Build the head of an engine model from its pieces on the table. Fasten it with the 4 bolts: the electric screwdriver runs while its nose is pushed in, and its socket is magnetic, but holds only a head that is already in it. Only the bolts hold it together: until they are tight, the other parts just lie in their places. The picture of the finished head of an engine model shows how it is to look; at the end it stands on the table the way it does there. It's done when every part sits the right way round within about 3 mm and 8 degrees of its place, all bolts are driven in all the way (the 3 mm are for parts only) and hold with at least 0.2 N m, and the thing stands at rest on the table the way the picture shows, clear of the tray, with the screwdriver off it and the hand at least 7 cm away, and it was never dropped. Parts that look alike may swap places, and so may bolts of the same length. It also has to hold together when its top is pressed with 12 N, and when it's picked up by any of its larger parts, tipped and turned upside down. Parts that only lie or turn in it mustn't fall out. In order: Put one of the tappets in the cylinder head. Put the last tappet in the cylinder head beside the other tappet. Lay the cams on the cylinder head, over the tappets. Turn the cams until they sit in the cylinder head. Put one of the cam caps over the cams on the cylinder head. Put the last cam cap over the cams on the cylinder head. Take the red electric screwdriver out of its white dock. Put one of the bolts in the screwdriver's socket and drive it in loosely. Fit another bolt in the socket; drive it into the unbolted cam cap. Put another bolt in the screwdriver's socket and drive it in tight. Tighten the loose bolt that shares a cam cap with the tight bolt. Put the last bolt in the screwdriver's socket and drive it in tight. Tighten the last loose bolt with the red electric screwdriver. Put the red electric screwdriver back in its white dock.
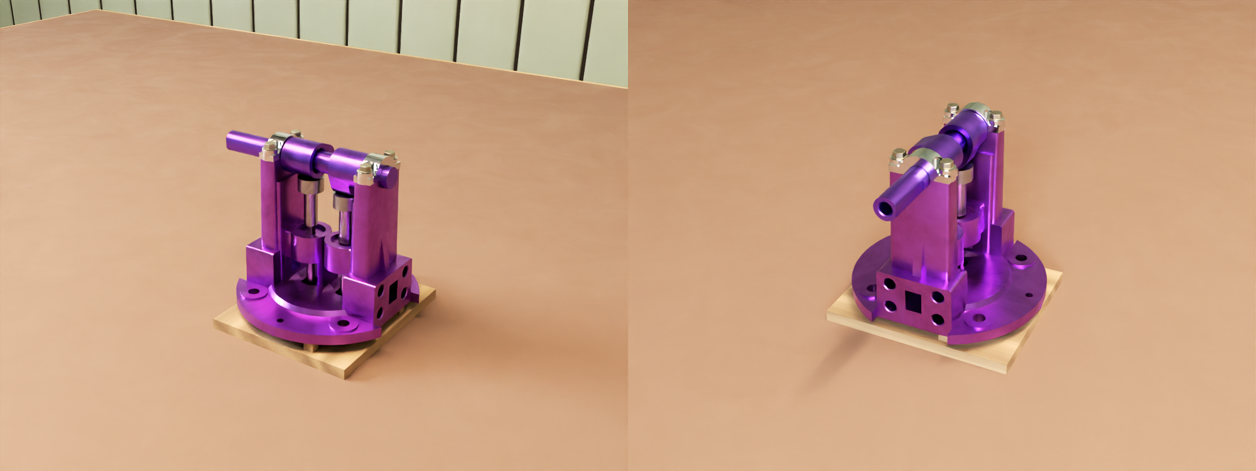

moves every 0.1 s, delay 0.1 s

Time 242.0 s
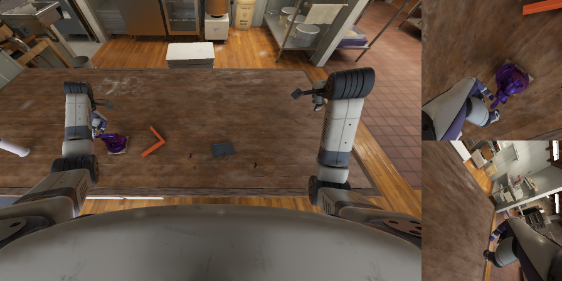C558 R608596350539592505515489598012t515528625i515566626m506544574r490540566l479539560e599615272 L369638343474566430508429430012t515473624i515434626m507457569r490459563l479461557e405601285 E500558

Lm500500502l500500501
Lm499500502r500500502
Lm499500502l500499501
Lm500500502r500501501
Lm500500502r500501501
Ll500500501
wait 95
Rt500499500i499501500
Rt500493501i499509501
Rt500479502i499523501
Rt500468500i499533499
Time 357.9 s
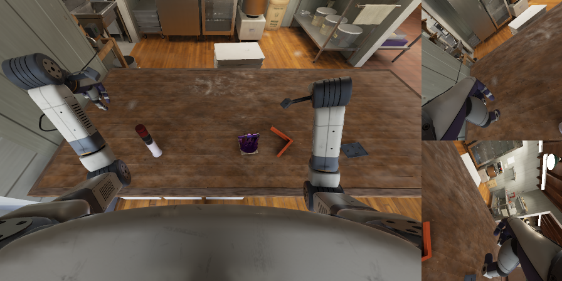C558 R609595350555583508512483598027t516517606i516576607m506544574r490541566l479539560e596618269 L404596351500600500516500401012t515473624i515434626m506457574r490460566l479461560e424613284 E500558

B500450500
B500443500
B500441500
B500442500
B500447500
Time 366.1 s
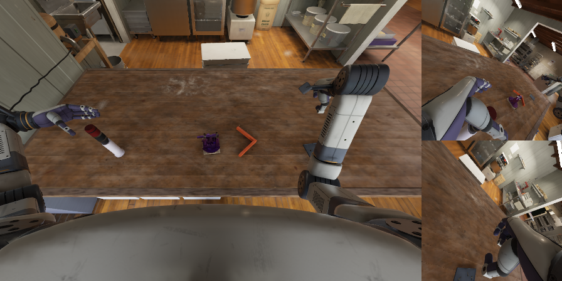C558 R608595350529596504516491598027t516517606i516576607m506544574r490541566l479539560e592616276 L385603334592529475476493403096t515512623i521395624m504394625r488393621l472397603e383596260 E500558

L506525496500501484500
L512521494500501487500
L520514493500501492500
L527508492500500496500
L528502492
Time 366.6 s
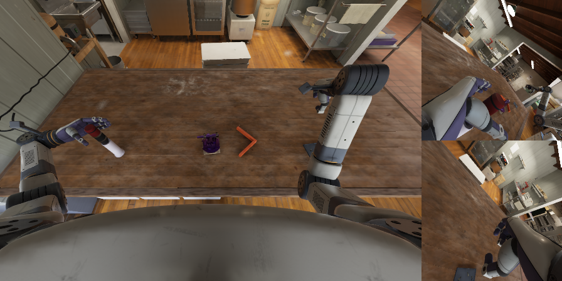C558 R608596350529596504516491598027t516517606i516576607m506544574r490541566l479539560e592616276 L391615331596503474474500404096t515512623i521395624m504394625r488393621l472397603e390604261 E500558

L524500493
L517500495
L510500497
L505500499
hold
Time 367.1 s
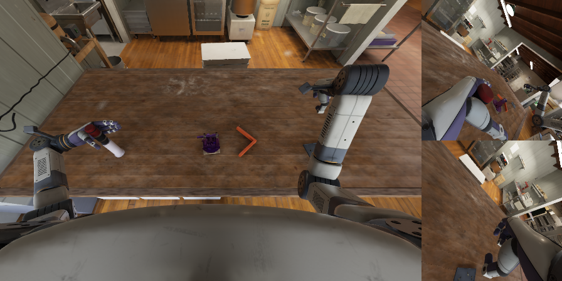C558 R608596350529596504516491598027t516517606i516576607m506544574r490541566l479539560e592616276 L402615328596502474474500403096t515512623i521395624m504394625r488393621l472397603e396612252 E500558

hold
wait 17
Lm500503500
Li498500500m500519498r500513502l500502501
Li496500500m501547483r500542494l502525506
Li495500500m502556459r502563467l506555493
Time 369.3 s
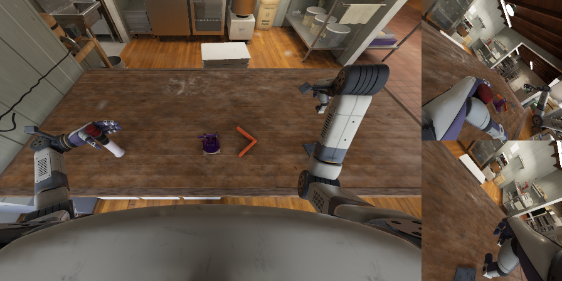C558 R608595350529596504516491598027t516517606i516576607m506544574r490541566l479539560e592616276 L402615328596502474474500403096t515512623i521394624m504399625r488396622l472398603e396612252 E500558

Li496500500m502541454r503552450l507560465
Lm502517466r502524456l505537454
Ll501510464
Lm500500495r500500489l500499480
Lm500500495r500500490l500497481
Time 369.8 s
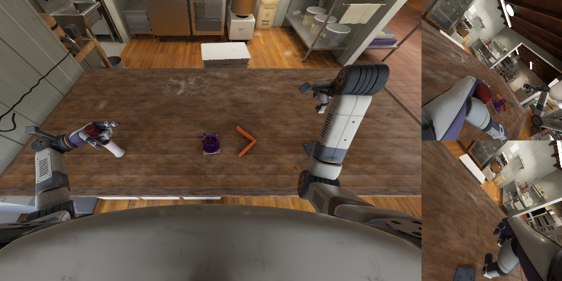C558 R608596350528596504516491598027t516517606i516576607m506544574r490541566l479539560e592616276 L402615328596502474474500404071t515512623i515395624m506457578r490461577l478463575e396612252 E500558

Lt500496501i499503501r500498487l501497481
L497500500i499505501m500500496r500498489l501498484
L497499500t500496501i500505501l501498485
Li500505501
Li500505500
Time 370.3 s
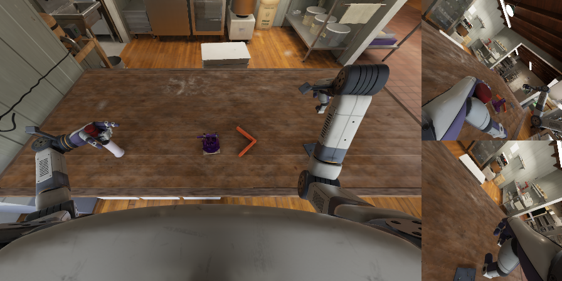C558 R608596350528596504516491598027t516517606i516576607m506544574r490541566l479539560e592616276 L403615328596501474474500404064t515509624i515401625m506457578r490461576l478463574e396612252 E500558

Li500505500
hold
Li500504500
Li500505500
hold
Li500504500
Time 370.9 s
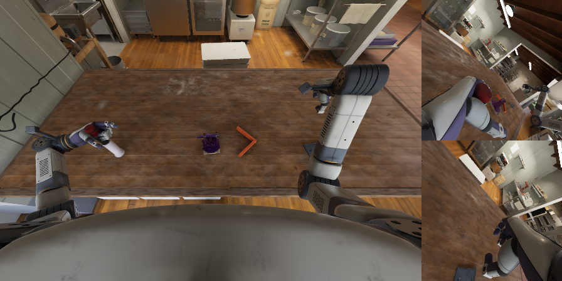C558 R608596350528596504516491598027t516517606i516576607m506544574r490541566l479539560e592616276 L403615328596501473473500404060t515508624i515410625m506457578r490461576l478463574e396612252 E500558

Li500505500
hold
Li500505500
Li500505500
Li500505500
Li500505500
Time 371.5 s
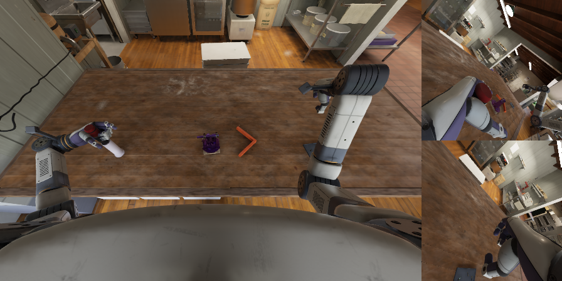C558 R608596350528596504516491598027t516517606i516576607m506544574r490541566l479539560e592616276 L403615328596501473473500404056t515509624i515417625m506457578r490461576l478463574e396612252 E500558

Li500505500
Li500505500
Li500505500
Li500505500
Li500505500
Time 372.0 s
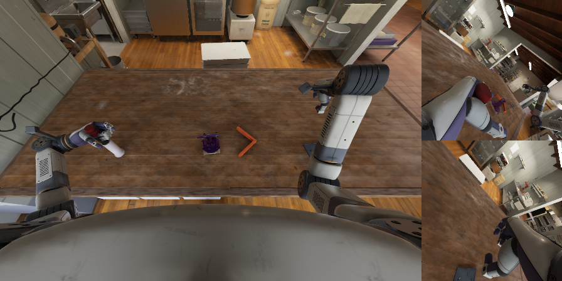C558 R608596350528596504516491598027t516517606i516576607m506544574r490541566l479539560e592616276 L403615328596501473473500404053t515509624i515424626m506457578r490461576l478463574e396612252 E500558

Li500505500
Li500506500
Li500506500
Li500506500
Li500506500
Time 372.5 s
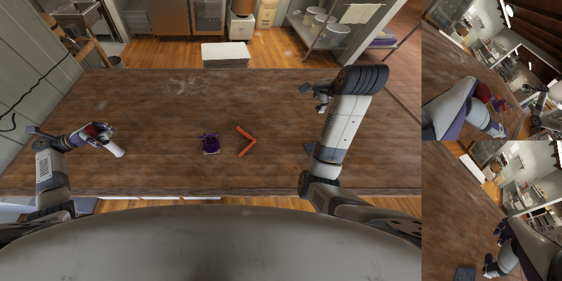C558 R608596350528596504516491598027t516517606i516576607m506544574r490541566l479539560e592616276 L403615328596501473473500404049t515509624i515432626m506457578r490461576l478463574e396612252 E500558

Li500506500
Li500506500
Li501506500
Li501506500
Li501506500
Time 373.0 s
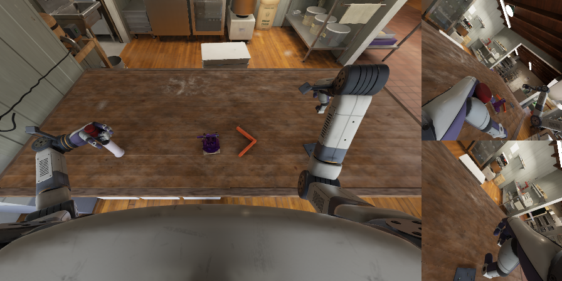C558 R608596350528596504516491598027t516517606i516576607m506544574r490541566l479539560e592616276 L403615328596501473473500404044t515509624i516441626m506457578r490461576l478463574e396612252 E500558

Li500506499
Lt500494501i500504498
Lt500487502i501508496m500500496
Lt501479503i503513494
Lt500478502i503515493
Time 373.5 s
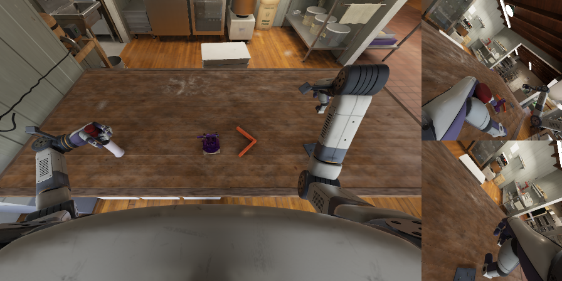C558 R608596350528596504516491598027t516517606i516576607m506544574r490541566l479539560e592616276 L403615328596501473473500404038t515506624i517449624m506457578r490461576l478463574e396612252 E500558

Lt500483501
L497499500i501505497
Li500500499
Li500499500
Li500499501
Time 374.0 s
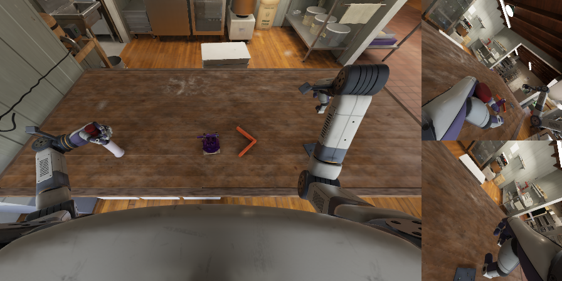C558 R608596350529596504516491598027t516517606i516576607m506544574r490541566l479539560e592616276 L403615328596501473473501404011t516487626i520464617m506457578r490461576l478463574e396612252 E500558

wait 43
R501501500501501500500t501509500i501491501 L497497500
R504505498502503501500t501512500i501488501 L497493500
R509511496503506502500i501488500 L498485500e493495496
R516517494505509503500t501506500i501495500 L498475500
R522523493507512503500t501503500i501495500 L499468499
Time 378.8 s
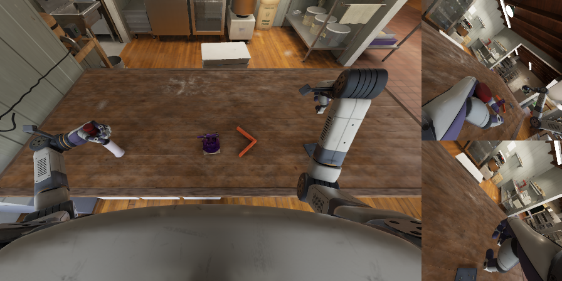C558 R610598350527596505521489597012t517527607i517566608m506544574r490541566l479539560e592618273 L402612328596501474474500404011t516487626i520463618m506457578r490461576l478464574e395612251 E500558

R525526492508514504500t500503500i500499500 L500465499
R526528491509515505500t500498499i501494498m500500499r500500499l500500499 L501464500
R526527492508515505500t500506496i502488494m500500497r500500497l500500497 L500465500
R526528491508516505500t501512493i503484491 L501465500
R526528491508515505500t501512495i502490495m500500497r500500497 L506465501
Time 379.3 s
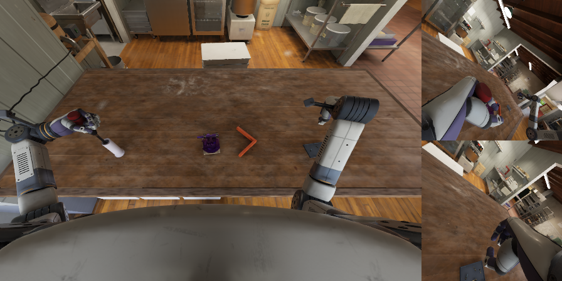C558 R623612346521597513546478586005t517531606i519558606m507544573r490541565l479539559e586625260 L402595328597502474474500403011t516487626i520463618m506457578r490461576l478464574e392609250 E500558

R526529491507515505500t500497502i498509505m500500502r500500502l500500502e497507478 L515467502
R526529491507515505500i498511506r500500502l500500502e501505479 L527470504
R525530491507515506500e498505482 L538474506
R524530491507515507500t500498502i499504501r500500501l500500501e500503483 L545477507
R523530492507515506500i499501500 L546480507
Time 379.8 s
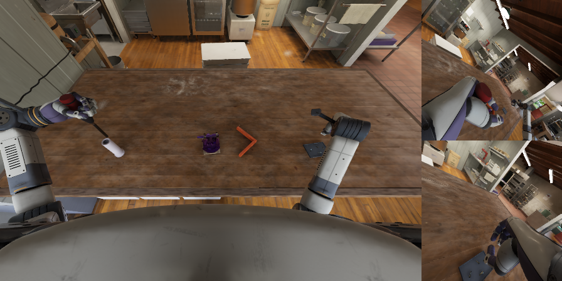C558 R635626342516597520568474569002t518534605i519559607m507544574r490540565l479539559e583629250 L411579329597502474474500403011t516487626i520463618m506457577r490461576l478464574e392609251 E500558

R524531493507515506500t500500501e499502490 L547481508
R522532493506515507500e503501490 L547483509
R522532492506515507500 L548483509
R519532493506515508500e500500495 L548484509
R517533494506514508500e502500497 L549485509
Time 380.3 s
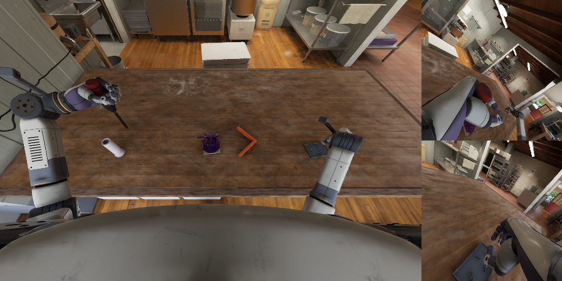C558 R648644338510595529589478541004t518533606i518561608m507544574r490540566l478539559e582630245 L438568334596502474474500404011t516487626i520463618m506457577r490461576l478464574e397612255 E500558

R515530495505512506500e500500500 L548486508
R509528497504509505500e502500499 L549486508
R505520499502506503500e506499496 L549487509
R502513499 L550487508
R501506499 L550488508
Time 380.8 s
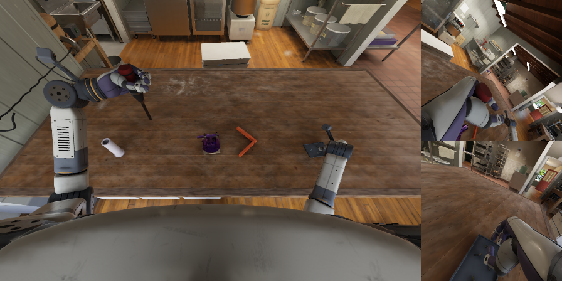C558 R655659336506594535597486521004t518533606i518561608m507544574r490540566l478539559e584629243 L465560338596502473473500404011t516486626i520463618m506457577r490461576l478464574e403613264 E500558

L550488508
L550489509
L550489509
L550489509
L550490509
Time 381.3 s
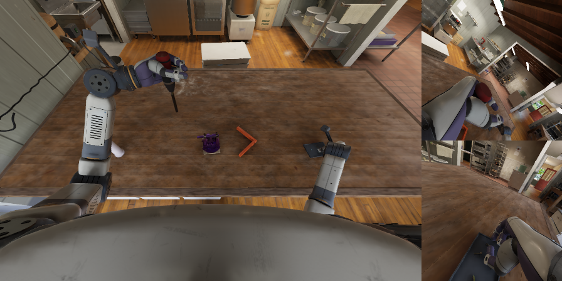C558 R655661336506594535597486520004t518533606i518561608m507544574r490540566l478539559e584629243 L492554342596501473473501404011t516486626i520463618m506457577r490461576l478464574e412612278 E500558

R500500500 L550491509
L551491509
L550492509
L551493508
L551494508e521483524
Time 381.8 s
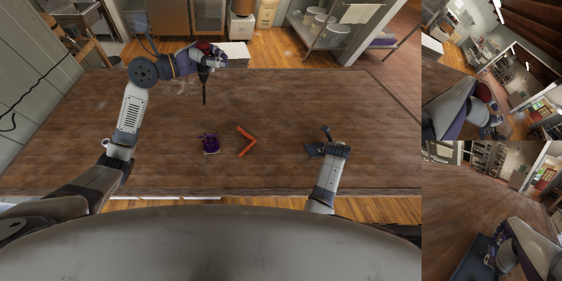C558 R655661336506594535597486520004t518533606i518561608m507544574r490540566l478539559e584629243 L519549347596501473473501404010t516486626i520463618m506457577r490461576l478464574e428609292 E500558

L552494509e509473528
L550495510e507468529
L550496510e512467527
L550497510e519470523
L551498509
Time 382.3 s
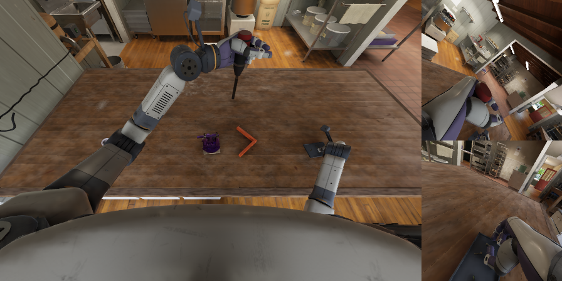C558 R655661336506594535597486520004t518533606i518561608m507544574r490540566l478539559e584629243 L546546351596501473473501404010t516486626i520463618m506457577r490461576l478464574e437596305 E500558

L550501509
L547504508e539489507
L539506507e527486508
L525506505t501496501
L512504504e506492504
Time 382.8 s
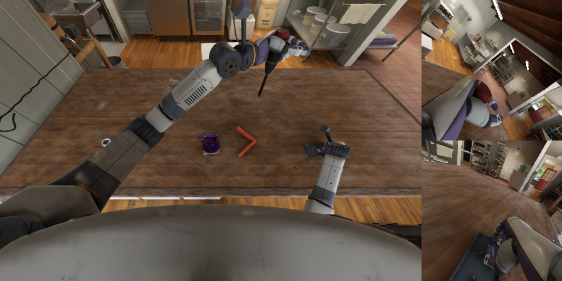C558 R655661336506594535597486520004t518533606i518561608m507544574r490540566l478539559e584629243 L571546354596501473473500404010t516486626i520463618m506457577r490461576l478464574e454588311 E500558

R500499500 Lt501496500
L500500501500500501500t500494500
hold
hold
hold
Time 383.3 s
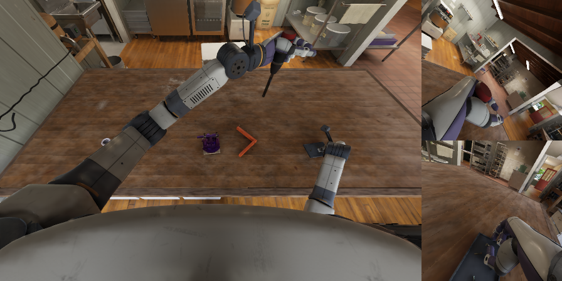C558 R655661336506594535597486521004t518533606i518561608m507544574r490540566l478539559e584629243 L574547355596501473473500404011t516486627i520463618m506457577r490461576l478464574e455586312 E500558

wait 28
Li500499500
hold
hold
Li500501500
hold
hold
hold
hold
hold
hold
hold
hold
hold
hold
hold
hold
hold
hold
hold
hold
hold
R500501500
R500502499500501500500
R499502499500502500500
R499502500
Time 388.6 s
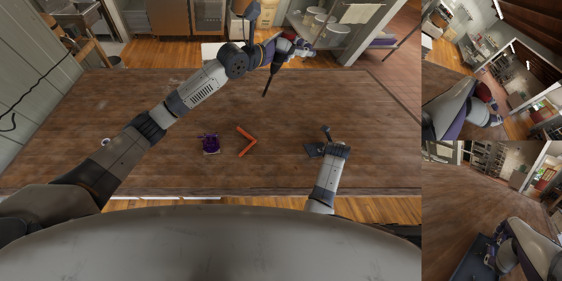C558 R655661336506594535597486520004t518533606i518561608m507544574r490540566l478539559e584629243 L574548355596501474474500404011t516486627i520464618m506457577r490461576l478464574e455586312 E500558

R499501500501501500500
R500501500
R500501499
R500501500
R500502500
hold
